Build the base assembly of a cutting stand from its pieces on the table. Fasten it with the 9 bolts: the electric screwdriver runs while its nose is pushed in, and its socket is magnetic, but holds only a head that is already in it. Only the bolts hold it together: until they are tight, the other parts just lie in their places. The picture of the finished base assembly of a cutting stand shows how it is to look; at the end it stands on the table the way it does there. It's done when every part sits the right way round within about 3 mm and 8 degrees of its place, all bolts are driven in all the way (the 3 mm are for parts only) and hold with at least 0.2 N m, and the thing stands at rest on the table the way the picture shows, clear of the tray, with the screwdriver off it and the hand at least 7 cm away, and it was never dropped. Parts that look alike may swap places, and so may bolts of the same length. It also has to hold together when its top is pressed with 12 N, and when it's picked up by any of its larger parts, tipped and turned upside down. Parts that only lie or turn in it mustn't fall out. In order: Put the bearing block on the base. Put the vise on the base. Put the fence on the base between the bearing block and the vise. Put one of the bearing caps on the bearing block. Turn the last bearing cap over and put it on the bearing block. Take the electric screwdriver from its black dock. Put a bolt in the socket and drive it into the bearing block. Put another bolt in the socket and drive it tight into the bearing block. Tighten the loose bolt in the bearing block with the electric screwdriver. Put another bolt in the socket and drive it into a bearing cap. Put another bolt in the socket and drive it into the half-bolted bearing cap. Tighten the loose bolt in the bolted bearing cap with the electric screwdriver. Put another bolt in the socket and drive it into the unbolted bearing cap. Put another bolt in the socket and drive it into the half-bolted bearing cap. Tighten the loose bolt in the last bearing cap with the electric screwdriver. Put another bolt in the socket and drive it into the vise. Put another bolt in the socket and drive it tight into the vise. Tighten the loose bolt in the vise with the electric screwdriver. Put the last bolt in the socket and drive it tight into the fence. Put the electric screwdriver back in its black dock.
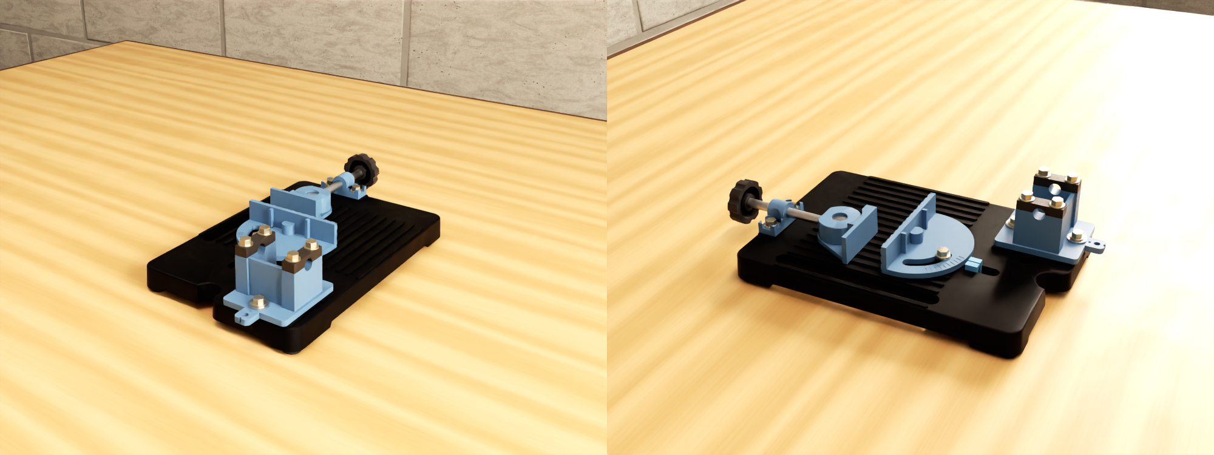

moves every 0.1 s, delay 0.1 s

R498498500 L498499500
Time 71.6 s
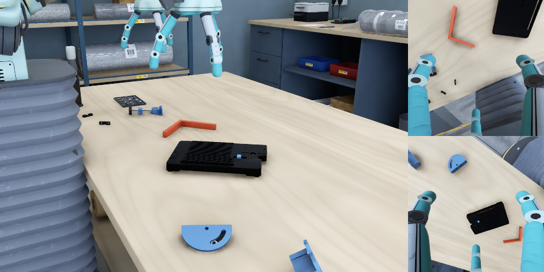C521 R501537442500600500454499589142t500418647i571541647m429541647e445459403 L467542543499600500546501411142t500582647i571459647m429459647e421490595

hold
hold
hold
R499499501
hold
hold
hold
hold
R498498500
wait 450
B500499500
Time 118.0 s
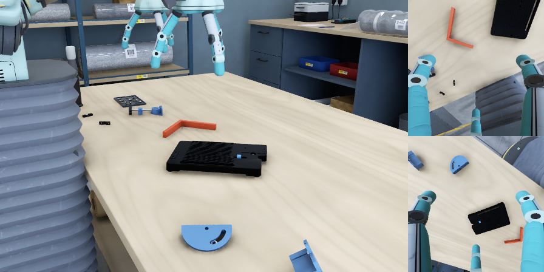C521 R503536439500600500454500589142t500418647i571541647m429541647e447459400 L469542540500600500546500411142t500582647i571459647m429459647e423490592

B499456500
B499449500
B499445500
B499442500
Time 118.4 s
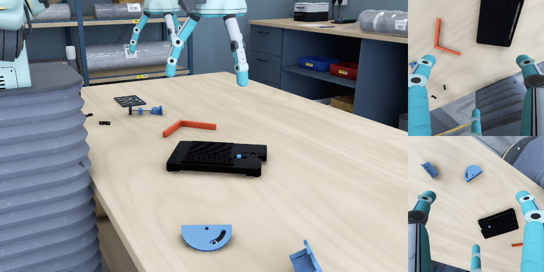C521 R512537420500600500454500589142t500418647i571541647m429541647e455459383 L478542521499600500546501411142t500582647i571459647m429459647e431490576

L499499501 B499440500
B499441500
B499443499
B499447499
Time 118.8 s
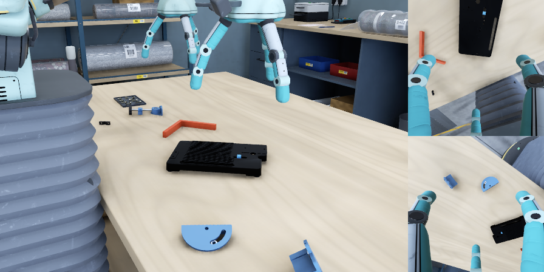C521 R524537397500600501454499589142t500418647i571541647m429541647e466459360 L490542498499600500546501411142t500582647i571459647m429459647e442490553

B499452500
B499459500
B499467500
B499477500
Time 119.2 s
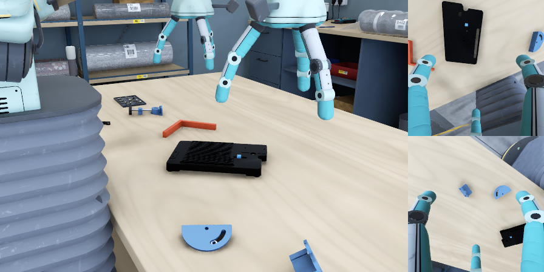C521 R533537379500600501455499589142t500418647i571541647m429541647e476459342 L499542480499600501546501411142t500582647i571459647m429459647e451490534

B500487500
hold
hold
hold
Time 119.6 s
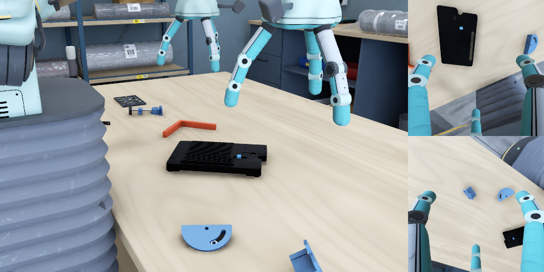C521 R534537375500600500455499589142t500418647i571541647m429541647e479459336 L501542476499600500546501411142t500582647i571459647m429459647e454490529

hold
hold
hold
hold
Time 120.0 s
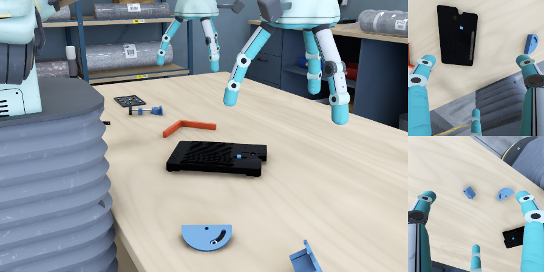C521 R534537375500600501455499589142t500418647i571541647m429541647e479459336 L501542476499600500546501411142t500582647i571459647m429459647e454490528

hold
hold
hold
hold
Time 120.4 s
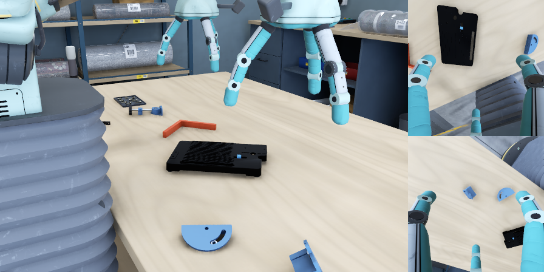C521 R534537375500600500455500589142t500418647i571541647m429541647e479459336 L501542476499600500546501411142t500582647i571459647m429459647e454490528

hold
hold
hold
hold
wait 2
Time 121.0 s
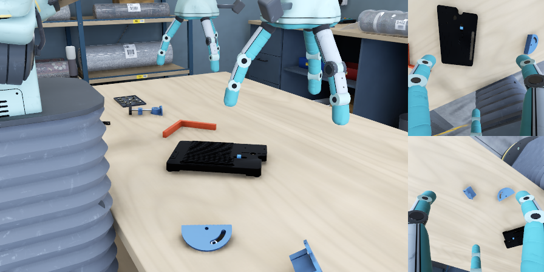C521 R534537375500600500455499589142t500418647i571541647m429541647e479459336 L501542476499600500546501411142t500582647i571459647m429459647e454490528

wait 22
R498498499500499500500
R498498496500498499500
R498499492500496499500
R498499488499494499500
R497500483499492499500
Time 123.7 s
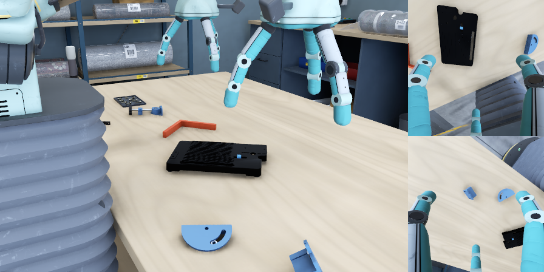C521 R534537374500600501452500588142t500418647i571541647m429541647e478460334 L501542476499600500546501411142t500582647i571459647m429459647e454490528

R497500480499489498500
R496501476499487498500
R495503473499485498500
R494505471498483498500
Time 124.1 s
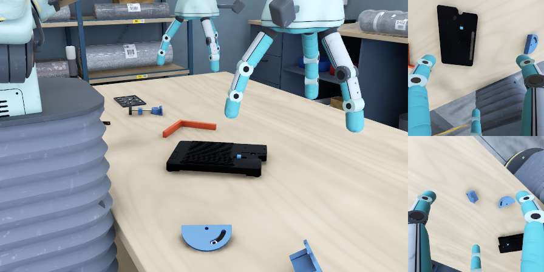C521 R534538367502600500442501581142t500418647i571541647m429541647e475461330 L501542476499600500546501411142t500582647i571459647m429459647e454490528

R493507469498481498500
R492508468498478498500
R491511468498476498500e487518477
R490514469498474498500
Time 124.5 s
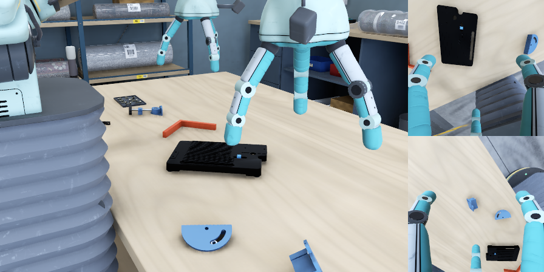C521 R532541355505600499424504565142t500418647i571541647m429541647e469465322 L501542476499600500546501411142t500582647i571459647m429459647e454490528

R490518470497472499500e489525476
R490521473497469499500e490527476
R490524476497467499500e491530477
R490526480497465499500e492531479
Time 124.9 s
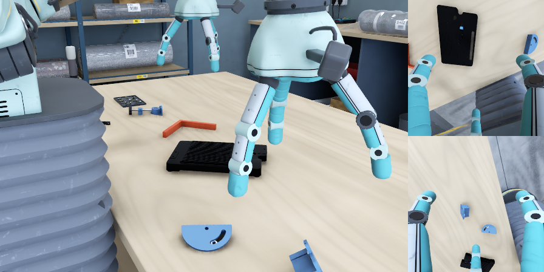C521 R529547344507600499407507535142t500418647i571541647m429541647e463474313 L501542476499600500546501411142t500582647i571459647m429459647e454490528

R490528484497463499500e494533480
R492529489497460500500e497535482
R494530494497458499500e500537484
R495532499497456499500e503539486
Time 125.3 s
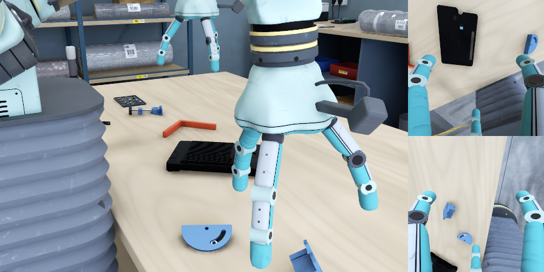C521 R526558338509600499401508489142t500418647i571541647m429541647e460485305 L501542476499600500546501411142t500582647i571459647m429459647e454490528

R497531504496455498500e505539489
R499530509496453498500e509538492
R502529514495452497500e512537495
R504525518495451496500e514535497
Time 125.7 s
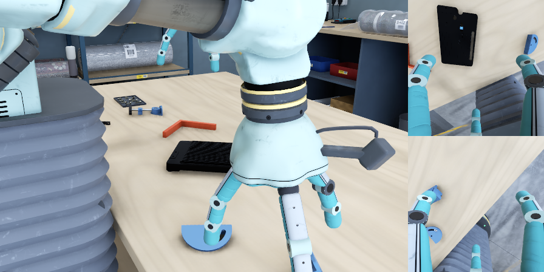C521 R525570339510599501422508438142t500418647i571541647m429541647e460499300 L501542476499600500546501411142t500582647i571459647m429459647e454490528

R506523522494451495500e516533500
R507519525493451495500e518531503
R508517527492451494500e520528505
R510513528491452494500
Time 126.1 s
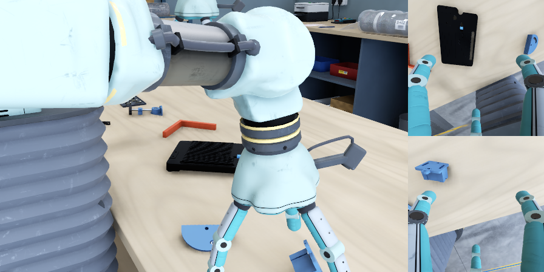C521 R528579346515599501474505404142t500418647i571541647m429541647e465510300 L501542476499600500546501411142t500582647i571459647m429459647e454490528

R511509528491452493500e522520508
R511507529490454493500
R511504529490455492500
R512500528489458492500
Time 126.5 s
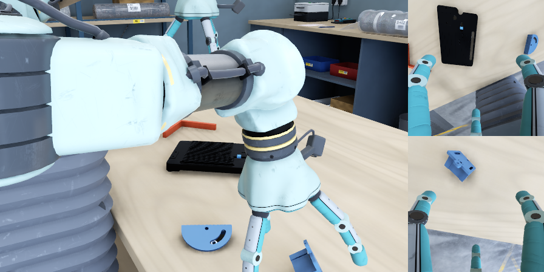C521 R532584356522598501533494406142t500418647i571541647m429541647e473518303 L501542476499600500546501411142t500582647i571459647m429459647e454491528

R511498527488460491500
R511495525488462491500e520506512
R510494523488465492500
R510493522489468492500e518499511
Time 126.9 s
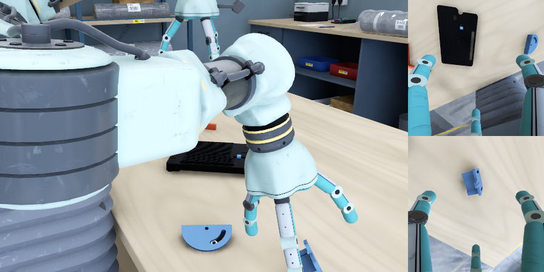C521 R537584365531595501574476437142t500418647i571541647m429541647e480522307 L501542476499600500546501411142t500582647i571459647m429459647e454490528

R508494520489471493500
R508491518489474493500e515497510
R506492515490478494500 Le500504497
R505492513491481494500e511496508
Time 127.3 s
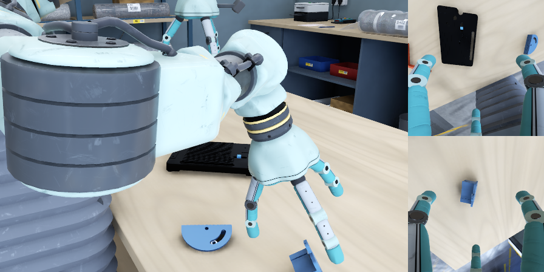C521 R541582373539592501589462473142t500418647i571541647m429541647e485522310 L501542476499600500546501411142t500582647i571459647m429459647e455489529

R503494510493484496500 Le499505497
R504491509494487496500e508492506
R501496506496491497500 Le499504497
R501495504497495498500e505494503
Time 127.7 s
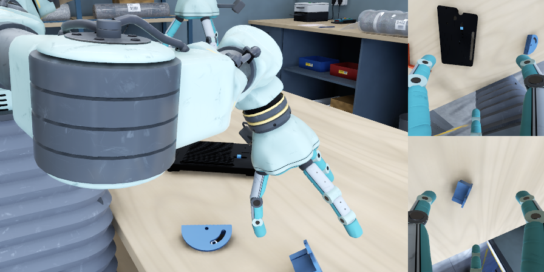C521 R544579377545589501589455498142t500418647i571541647m429541647e489521313 L501542476499600500546501411142t500582647i571459647m429459647e455489529

Le499505497
R500497501e503495502
R499500500500500500500 Le499504497
Re501495501
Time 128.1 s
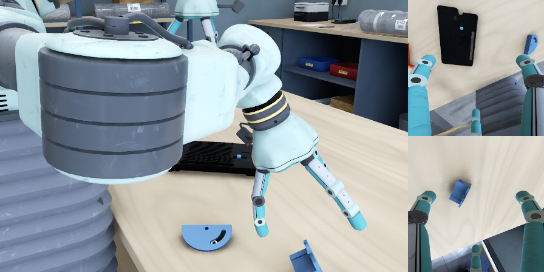C521 R544579377546589500589454502142t500418647i571541647m429541647e489522313 L501542476499600500546501411142t500582647i571459647m429459647e455490529

R498499500 Le499504497
Re502495501
Le499505497
R498498501t500508500i493496500m507496500
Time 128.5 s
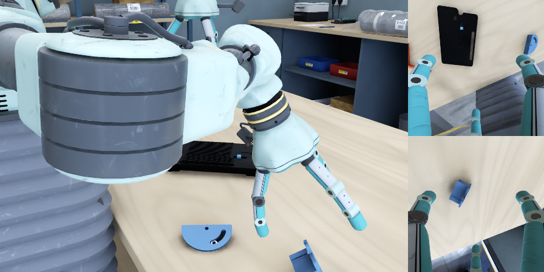C521 R544579377546589501589454501142t500418647i571541647m429541647e489522313 L501542476499600500546501411142t500582647i571459647m429459647e455490529

R495503501t500512500i490494500m510494500
R491506501t500511500i490494500m510494500
R485513500t500509499i491495499m509495499
R482516500t500506500i491495500m509495500
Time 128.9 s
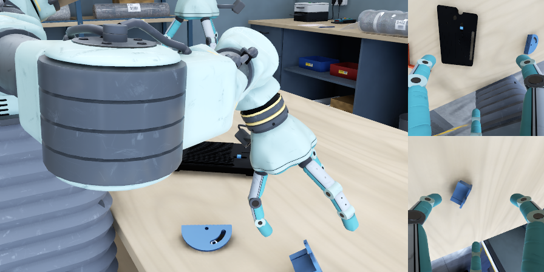C521 R543580378546589501589454501126t500429647i561535647m439535647e489523313 L501542476499600500546501411142t500582647i571459647m429459647e454490528

R485513500500499499500t500505500i490495500m510495500
R490508500t500505500i490494500m510494500
Rt500507500i490494500m510494500
Rt500508500i490494500m510494500
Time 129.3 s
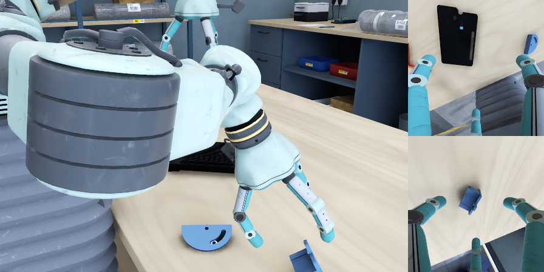C521 R538585377547588501588453502104t500436647i551529647m449529647e487524312 L501542476499600500546501411142t500582647i571459647m429459647e454490528

Rt500508500i490494500m510494500
Rt500508500i490494500m510494500
Rt500508500i490494500m510494500
Rt500509500i489494500m511494500
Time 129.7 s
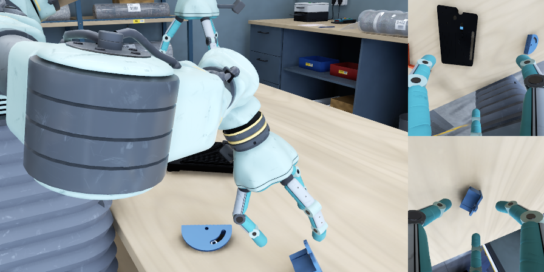C521 R538586377547589501588453502080t500446647i539523647m461523647e487524311 L501542476499600500546501411142t500582647i571459647m429459647e454490528

Rt500511500i489494500m511494500
Rt500512500i489494500m511494500
Rt500512500i489494500m511494500
R500500501t500512500i495497500m505497500
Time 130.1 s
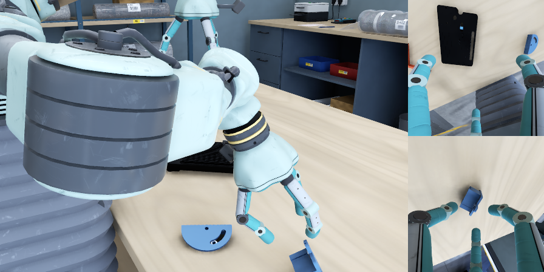C521 R538586377546589501589453502053t500458647i527516647m473516647e487524311 L501542476499600500546501411142t500582647i571459647m429459647e454490528

R501503500t500513500i495497500m505497500
R505508500t500513500i497498500m503498500
R510516499t500502499i495497498m505497498
R513520499500500501500t500508497i487492494m513492494
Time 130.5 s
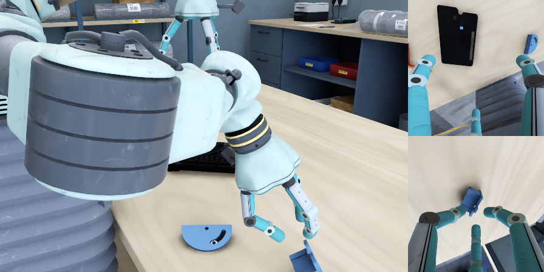C521 R539588377547589501589453502030t500475647i519511647m481511647e488524312 L501542476499600500546501411142t500582647i571459647m429459647e454490528

R511520499t500514493i479488488m521488488
R509516500t500520491i477487485m523487485
R506512500t500513494i485491491m515491491
R503509500t500492506i513508507m488508507
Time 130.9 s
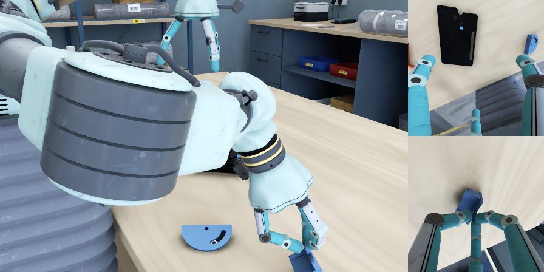C521 R544594377546589501589454502002t500486641i506503640m494503640e490526314 L501542476499600500546501411142t500582647i571459647m429459647e454490528

Rt500488506i511506507m494503507
hold
Rt500503499i496497499m503497499
Rt500516493i482489490m516490489
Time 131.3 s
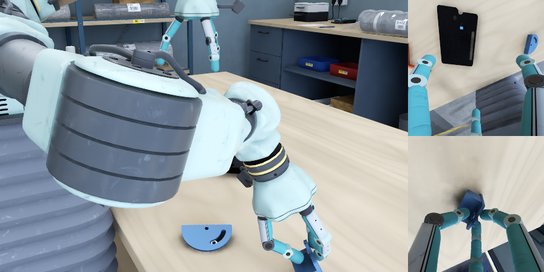C521 R545597377545589501589455502020t500477646i515509646m488508646e490527314 L501542476499600500546501411142t500582647i571459647m429459647e455490528

Rt500524488i473484481m524486480
Rt500520490i478487484m522487483
R499498501t500517491m519489486
Rm516489487
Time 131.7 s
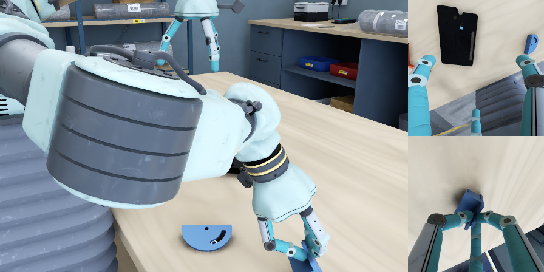C521 R545597377546589501589454502000t500486643i505503641m496503641e490527314 L501542476499600500546501411142t500582647i571459647m429459647e454490528

Rt500517491m515489488
R499497501i483489486
Rt500516491i483489487m515490488
R499498501t500508496i492495494m507495495
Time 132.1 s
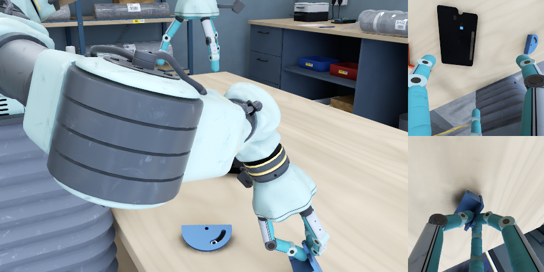C521 R545597377545589501589455502000t500487644i504503642m498503641e490527314 L501542476499600500546501411142t500582647i571459647m429459647e454490528

Rt500500499i500500499m500500499
Rt500498500i502501500m498501500
Rt500497500i502501500m498501500
Ri501500499m499501499
